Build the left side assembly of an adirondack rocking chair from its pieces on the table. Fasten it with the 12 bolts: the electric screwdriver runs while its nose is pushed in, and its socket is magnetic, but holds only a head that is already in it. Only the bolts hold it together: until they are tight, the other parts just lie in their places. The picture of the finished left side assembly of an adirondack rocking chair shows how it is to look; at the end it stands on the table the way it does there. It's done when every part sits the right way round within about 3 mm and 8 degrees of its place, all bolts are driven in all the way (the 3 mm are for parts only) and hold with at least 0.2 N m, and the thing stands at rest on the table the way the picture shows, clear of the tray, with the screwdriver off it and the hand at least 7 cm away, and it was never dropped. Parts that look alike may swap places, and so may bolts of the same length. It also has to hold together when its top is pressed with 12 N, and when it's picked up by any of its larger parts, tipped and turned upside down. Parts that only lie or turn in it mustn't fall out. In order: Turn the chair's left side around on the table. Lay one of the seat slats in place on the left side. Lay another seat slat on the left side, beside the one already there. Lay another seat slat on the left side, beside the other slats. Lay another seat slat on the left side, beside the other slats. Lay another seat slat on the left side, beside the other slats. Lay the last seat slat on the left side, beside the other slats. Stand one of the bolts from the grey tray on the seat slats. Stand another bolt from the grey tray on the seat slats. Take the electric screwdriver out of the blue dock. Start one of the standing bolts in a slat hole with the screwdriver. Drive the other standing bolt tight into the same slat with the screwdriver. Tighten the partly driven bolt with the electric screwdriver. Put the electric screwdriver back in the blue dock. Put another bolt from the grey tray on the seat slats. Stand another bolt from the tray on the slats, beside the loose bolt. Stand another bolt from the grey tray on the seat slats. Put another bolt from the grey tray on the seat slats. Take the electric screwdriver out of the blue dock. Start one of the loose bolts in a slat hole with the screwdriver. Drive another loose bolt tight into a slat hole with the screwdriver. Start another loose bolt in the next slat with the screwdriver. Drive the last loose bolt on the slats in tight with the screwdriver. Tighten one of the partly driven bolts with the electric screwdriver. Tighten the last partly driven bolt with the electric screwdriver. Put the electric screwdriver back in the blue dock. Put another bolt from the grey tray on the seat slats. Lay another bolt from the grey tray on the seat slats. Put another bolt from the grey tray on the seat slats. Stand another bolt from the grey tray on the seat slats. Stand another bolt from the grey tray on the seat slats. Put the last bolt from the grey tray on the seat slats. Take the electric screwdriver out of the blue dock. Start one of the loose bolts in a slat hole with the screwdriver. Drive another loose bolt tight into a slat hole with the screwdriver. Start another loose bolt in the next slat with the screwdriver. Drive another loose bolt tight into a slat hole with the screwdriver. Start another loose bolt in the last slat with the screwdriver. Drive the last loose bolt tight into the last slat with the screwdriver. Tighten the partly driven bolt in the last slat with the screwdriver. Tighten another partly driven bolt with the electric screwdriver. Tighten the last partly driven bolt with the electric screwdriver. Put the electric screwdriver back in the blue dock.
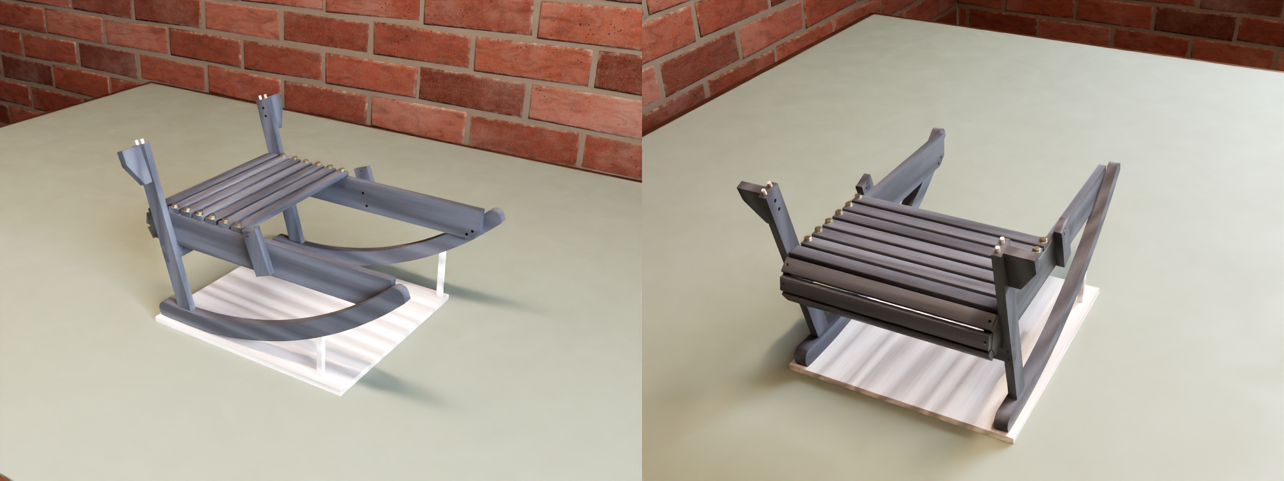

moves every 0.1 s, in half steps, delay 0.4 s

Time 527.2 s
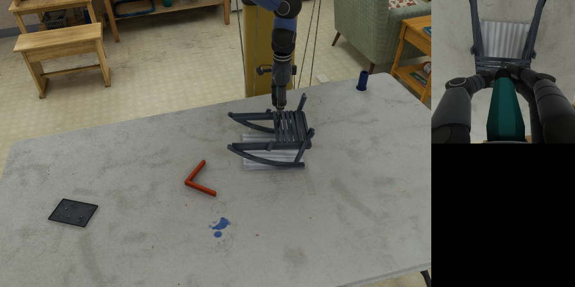C542 R543702527499600500502500600018t500476676i515516677m485518677e464570586

hold
hold
hold
hold
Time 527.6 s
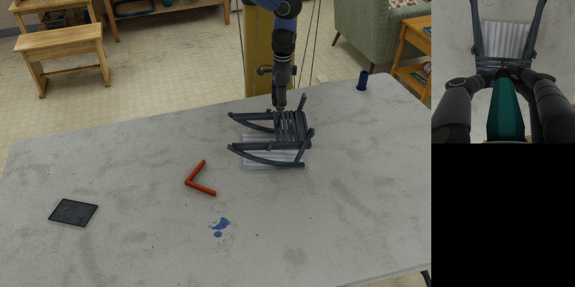C542 R543702526499600500502500600018t500476676i515516677m485518677e464571586

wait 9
R503500503
R503502503
R500502503
R500504503
hold
R500504503
hold
hold
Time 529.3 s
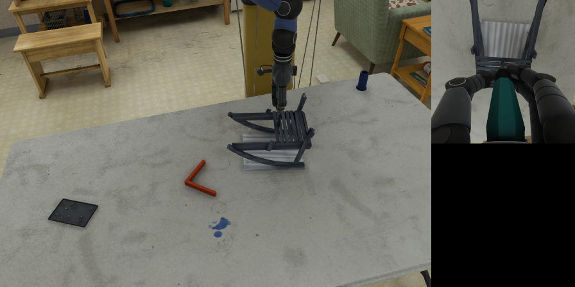C542 R543702526499600500502500600018t500476676i515516677m485518677e465571586

hold
hold
hold
hold
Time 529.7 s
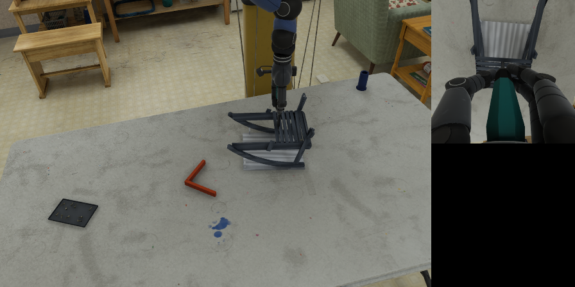C542 R543702526499600500502500600018t500477676i515516677m485518677e464571586

hold
hold
R502502504
hold
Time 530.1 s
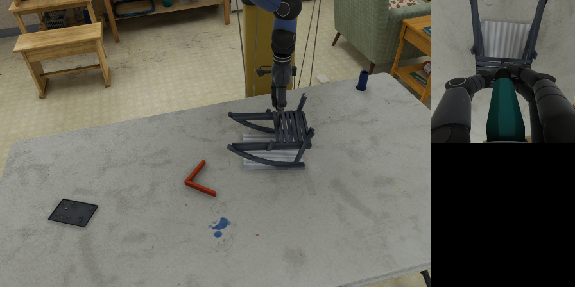C542 R543702526499600500502500600018t500477676i515516677m485518677e464571586

hold
hold
hold
hold
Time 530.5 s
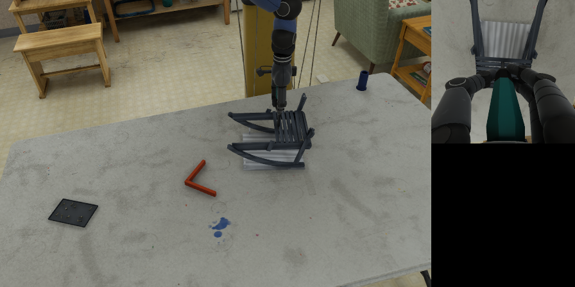C542 R543702526499600500502500600018t500477676i515516677m485518677e464571586

R502500504
R502498504
R502494504
R502488504m500482492
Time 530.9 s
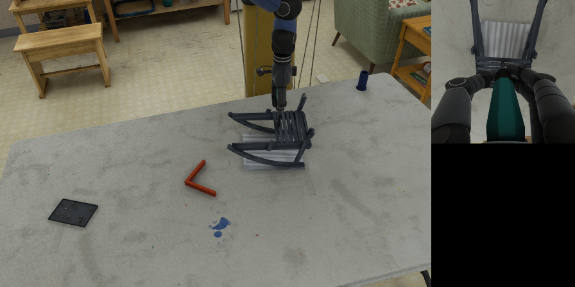C542 R543702526499600500502500600018t500477676i515516677m485518677e464571586

R503482503
R503474503
R502472504
R506472508
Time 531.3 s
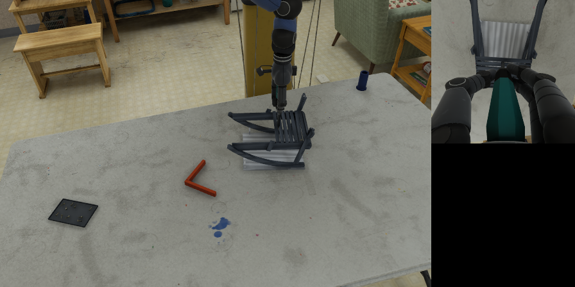C542 R543702526499600500502500600018t500476676i515516677m485518677e464571586

R513474515e506488500
R525478529
R535480544
R547484558
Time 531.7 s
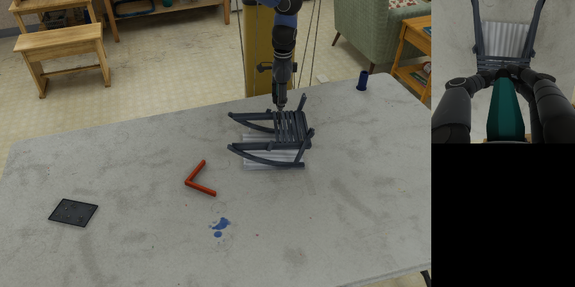C542 R543699526500600500502500600018t500476676i515516677m485518677e463569586

R556488569
R556494569e522500491
R548496559
R535496544
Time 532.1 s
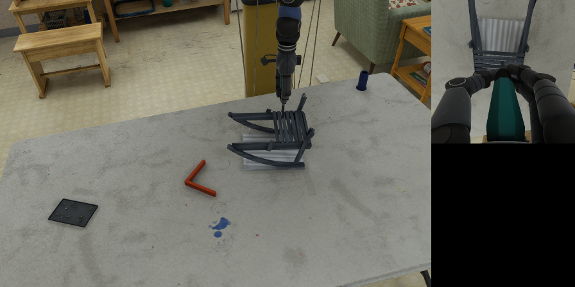C542 R548694532500600499502501600018t500476676i515516677m485518677e464566586

R523498530
R513496518
hold
hold
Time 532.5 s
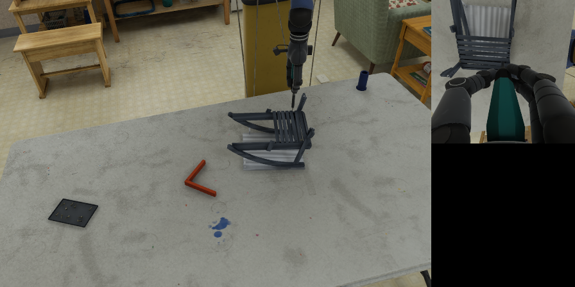C542 R559693545500600499502501600018t500476676i515516677m485518677e468565585

hold
R503496503
hold
hold
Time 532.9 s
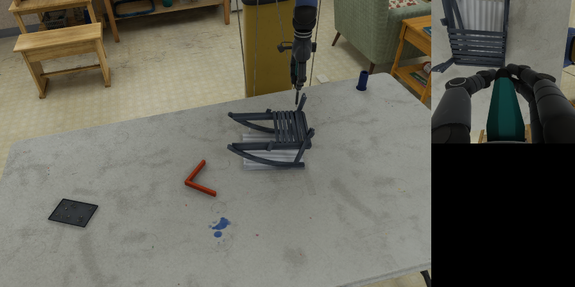C542 R562693549500600500502501600018t500476676i515516677m485518677e470566584

hold
hold
hold
hold
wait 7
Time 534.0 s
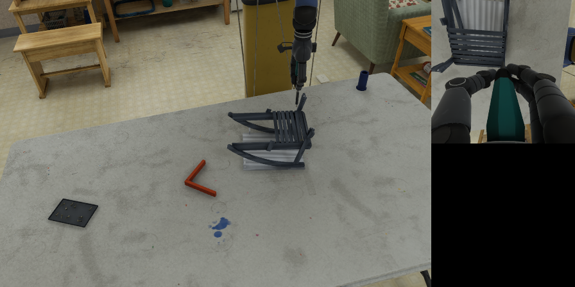C542 R563694549500600500502500600018t500476676i515516677m485518677e470566584

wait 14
R501498501
R501502501
R501510501
R501514499501502499500
R501512501
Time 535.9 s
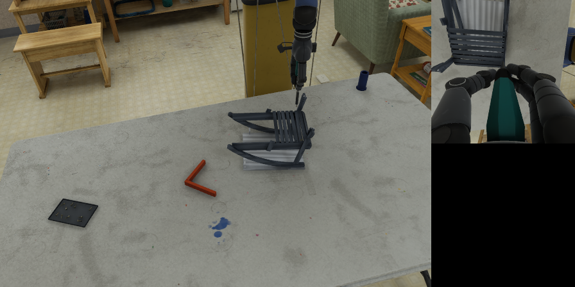C542 R563694549500600500502500600018t500476676i515516677m485518677e470566584

R501506501499500499500
R503502503
R502500504
R502500504
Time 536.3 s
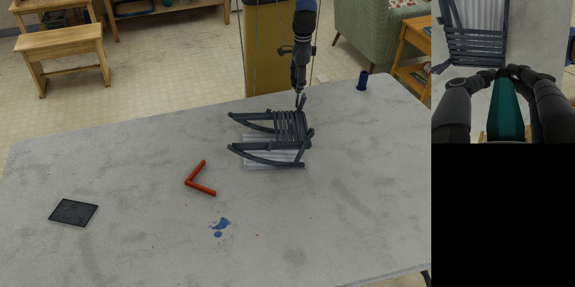C542 R563697549500600500503500600018t500476676i515516677m485518677e470568584

R501498501
hold
hold
hold
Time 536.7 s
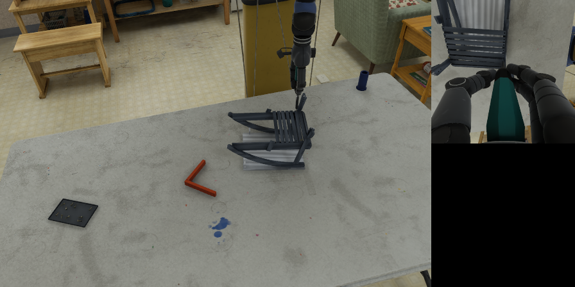C542 R563699549501600500503500600018t500476676i515516677m485518677e470569584

hold
hold
hold
hold
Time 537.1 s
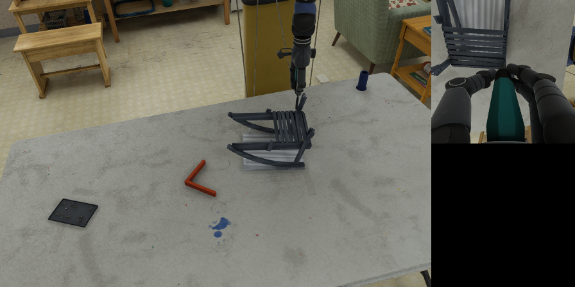C542 R563699549501600500503500600018t500476676i515516677m485518677e470570584

hold
hold
hold
hold
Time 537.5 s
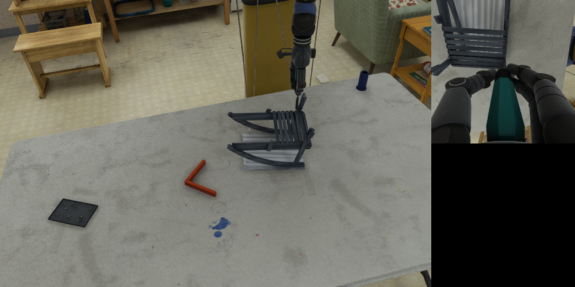C542 R563699549501600500503500600018t500476676i515516677m485518677e470570584

hold
hold
hold
hold
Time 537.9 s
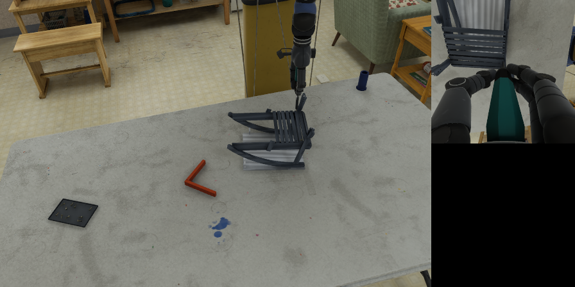C542 R563699549501600500503500600018t500476676i515516677m485518677e470570584

hold
hold
hold
R500496503
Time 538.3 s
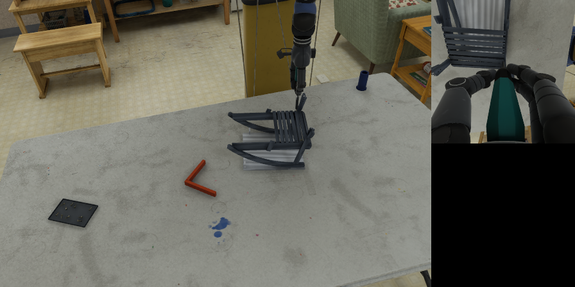C542 R563699549501600500503500600018t500476676i515516677m485518677e470570584

R500498503
R500498503
R500496503
hold
R499496504
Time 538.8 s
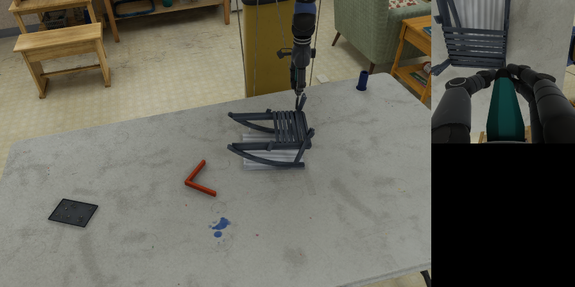C542 R563699549501600500503500600018t500476676i515516677m485518677e470570584

R497496503
hold
hold
R500498503
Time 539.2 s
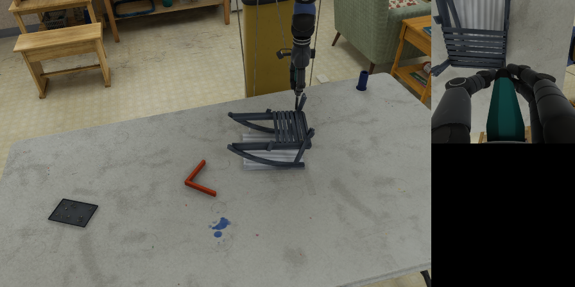C542 R562699549501600500503500600018t500476676i515516677m485518677e469570584

R502500504e507500498
R502500504
hold
Rm500482493
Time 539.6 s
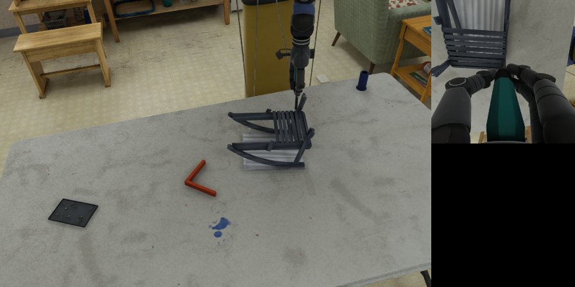C542 R562699549501600500503500600018t500476676i515516677m485518677e469570584

R502498504
hold
R500498503
hold
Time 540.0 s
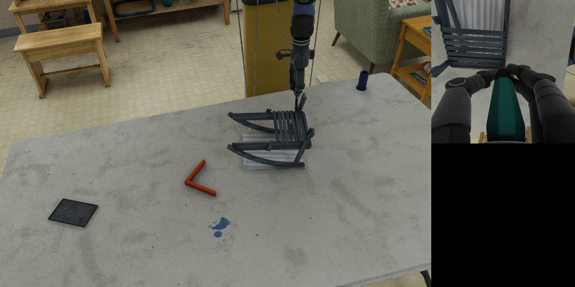C542 R562700549501600500503500600018t500476676i515516677m485518677e469570584

R499500501
hold
hold
R501498501
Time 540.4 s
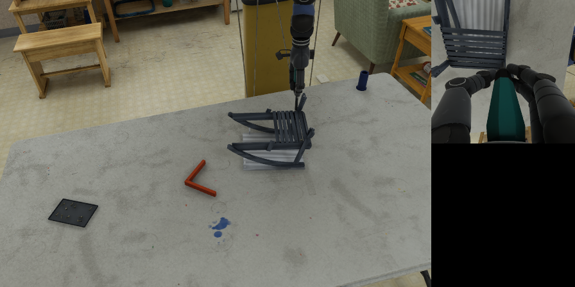C542 R562700549501600500503500600018t500476676i515516677m485517677e469570584

R503498503
hold
hold
hold
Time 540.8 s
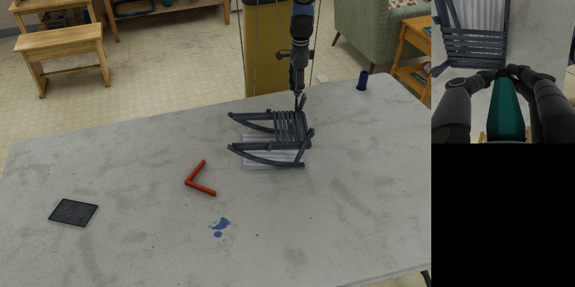C542 R562700549501600500503500600018t500476676i515516677m485518677e469570584

R502498504
hold
R500498503
hold
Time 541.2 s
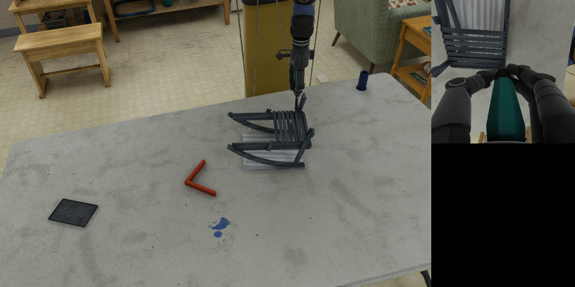C542 R562700549501600500503500600018t500476676i515516677m485518677e469570584

hold
hold
hold
hold
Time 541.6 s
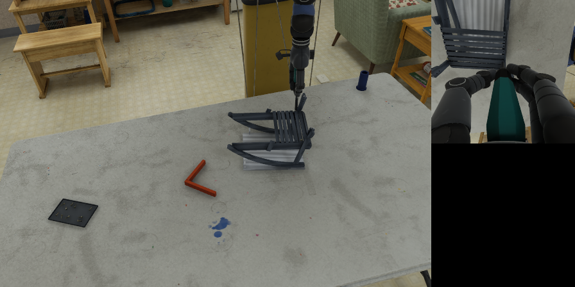C542 R562700549501600500503500600018t500476676i515516677m485518677e469570584

hold
hold
hold
hold
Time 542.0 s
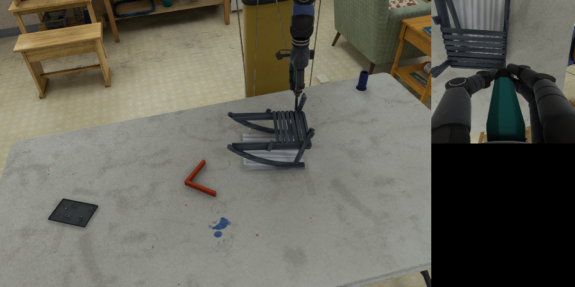C542 R562700549501600500503500600018t500476676i515516677m485518677e469570584

hold
hold
hold
hold
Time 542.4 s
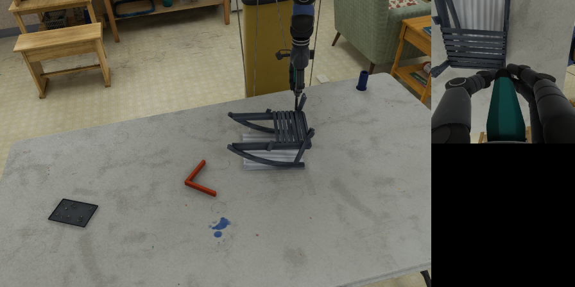C542 R562700549501600500503500600018t500476676i515516677m485518677e469570584

hold
hold
hold
hold
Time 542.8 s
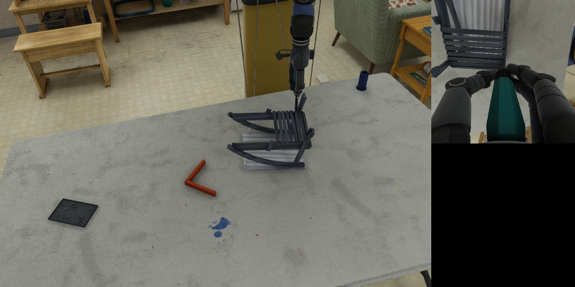C542 R562700549501600500503500600018t500476676i515516677m485518677e469570584

hold
hold
hold
hold
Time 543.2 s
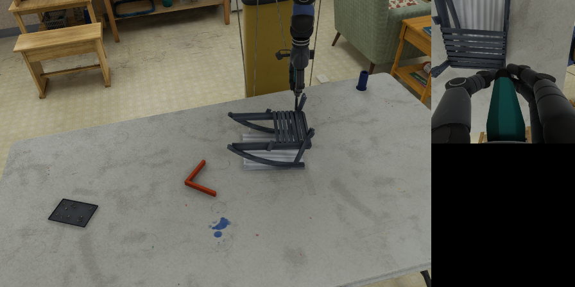C542 R562700549501600500503500600018t500476676i515516677m485518677e469570584

R501498501
R501494501
R499490501
R499490501500500503500
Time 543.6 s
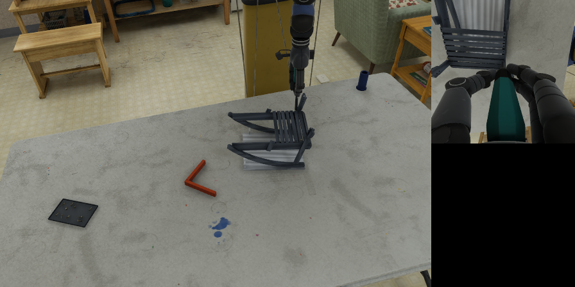C542 R562700549501600500503500600018t500476676i515516677m485518677e469570584

R500492503
R503496503500500503500
R504498504
hold
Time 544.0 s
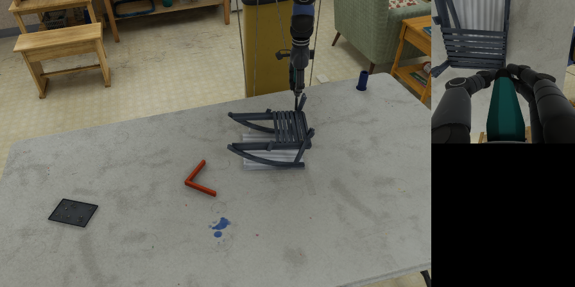C542 R562700549501600500503500600018t500476676i515516677m485518677e469570584

R503496503
R501498501
R502498504
R500498506
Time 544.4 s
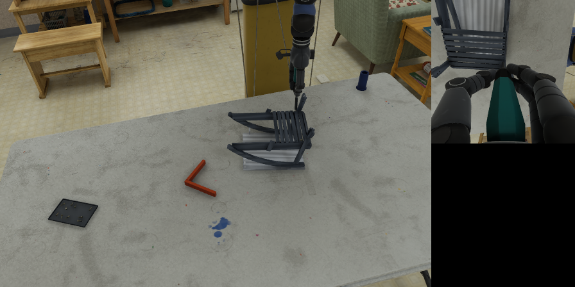C542 R562700549500600500503500600018t500476676i515516677m485518677e470569584

R499498504
hold
hold
R500498503
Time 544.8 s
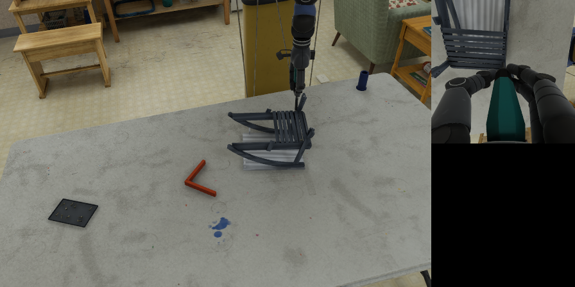C542 R562700549500600500503500600018t500476676i515516677m485517677e470570584

R501498501
hold
hold
R503498503
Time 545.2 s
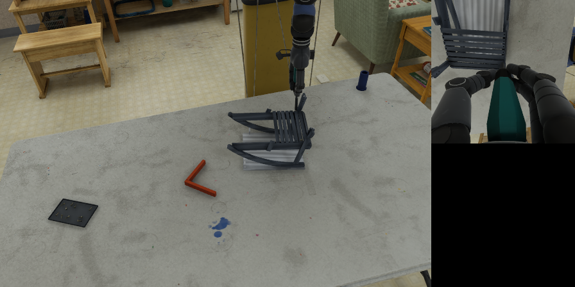C542 R562700549500600500503500600018t500476676i515516677m485517677e470570584

hold
R502498504
R500498506
hold
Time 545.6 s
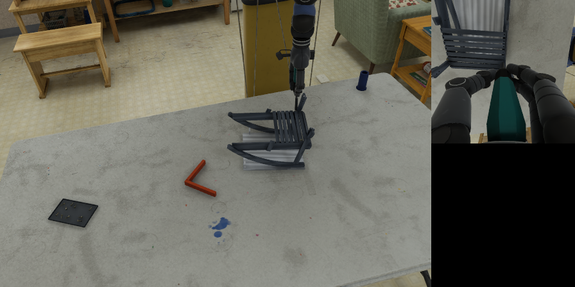C542 R562700549500600500503500600018t500476676i515516677m485518677e470570584

R500498503
hold
hold
hold
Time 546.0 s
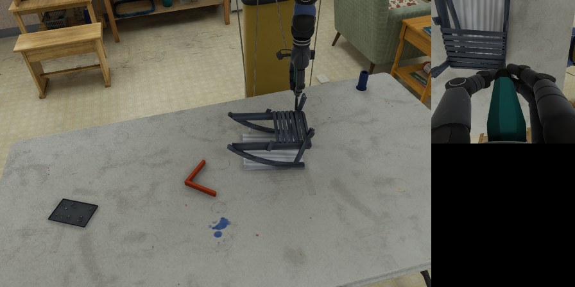C542 R562700549500600500503500600018t500476676i515516677m485517677e470570584

hold
hold
hold
hold
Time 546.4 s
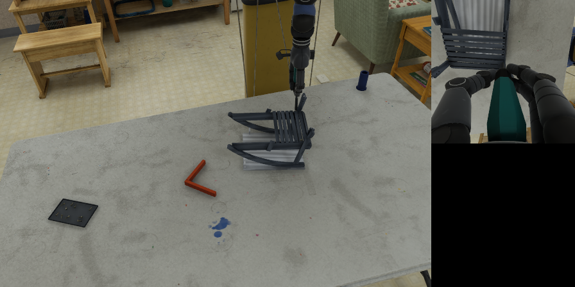C542 R562700549500600500503500600018t500476676i515516677m485517677e470570584

hold
hold
hold
hold
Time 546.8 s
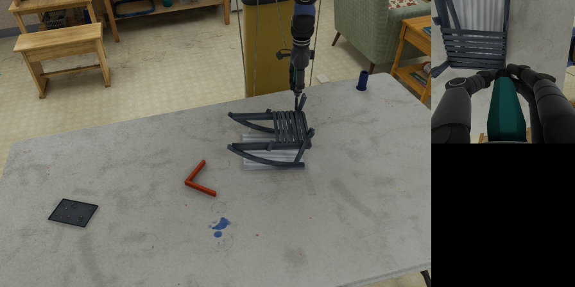C542 R562700549500600500503500600018t500476676i515516677m485517677e470570584

hold
hold
hold
hold
